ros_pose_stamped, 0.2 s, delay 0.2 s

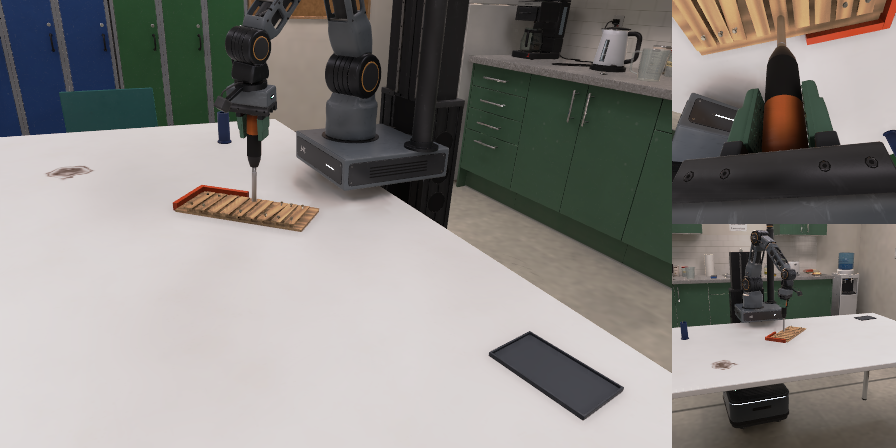R 376 125 185, -8 -13 -99, 73 -68 3, 33. Base. Camera 726 1208 469, -42 -81 -41, -89 45 3
pose: {position: {x: 0.3761, y: 0.1245, z: 0.1849}, orientation: {x: 0.915, y: 0.397, z: -0.060, w: 0.043}}
gripper: {position: 0.0331}
base: {forward: 0.0000, left: 0.0000, turn_left: 0.000}

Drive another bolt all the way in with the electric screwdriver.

pose: {position: {x: 0.3600, y: 0.1399, z: 0.1823}, orientation: {x: 0.914, y: 0.392, z: -0.039, w: 0.102}}
gripper: {position: 0.0001}
